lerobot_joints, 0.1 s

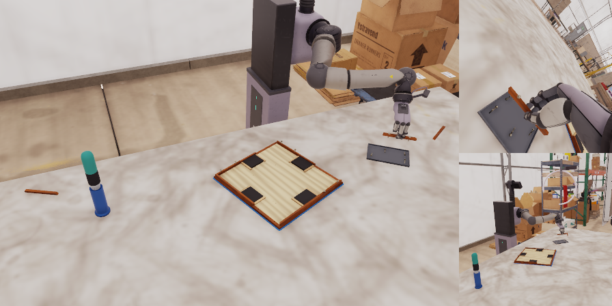R joints 98 134 86 109 -131 -98 94, 116 -613 92, 1 2 -100, -53 -85 -2, 2, tips 12 31 105, 20 46 105, 5 45 105, -9 35 48. Torso joints 667. Base. Camera -856 -1493 914, 28 74 -61, 94 -35 0
{"j1.pos": 98.5, "j2.pos": 133.7, "j3.pos": 85.8, "j4.pos": 109.5, "j5.pos": -131.5, "j6.pos": -98.0, "j7.pos": 94.3, "grip.pos": 2, "thumb_x.pos": 12.5, "thumb_y.pos": 31.3, "thumb_z.pos": 104.6, "index_x.pos": 20.2, "index_y.pos": 46.2, "index_z.pos": 105.2, "middle_x.pos": 5.0, "middle_y.pos": 45.2, "middle_z.pos": 105.1, "ring_x.pos": -9.0, "ring_y.pos": 35.4, "ring_z.pos": 47.9, "t1.pos": 667.1, "forward.pos": 0.0, "left.pos": 0.0, "turn_left.pos": 0.0}

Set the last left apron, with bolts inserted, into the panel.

{"j1.pos": 97.4, "j2.pos": 132.8, "j3.pos": 87.0, "j4.pos": 97.6, "j5.pos": -131.5, "j6.pos": -98.4, "j7.pos": 96.4, "grip.pos": 0, "thumb_x.pos": 12.7, "thumb_y.pos": 40.4, "thumb_z.pos": 102.0, "index_x.pos": 19.3, "index_y.pos": 42.6, "index_z.pos": 104.0, "middle_x.pos": 4.7, "middle_y.pos": 39.8, "middle_z.pos": 102.8, "ring_x.pos": -9.0, "ring_y.pos": 35.4, "ring_z.pos": 47.8, "t1.pos": 666.4, "forward.pos": 0.2, "left.pos": 0.0, "turn_left.pos": 0.0}
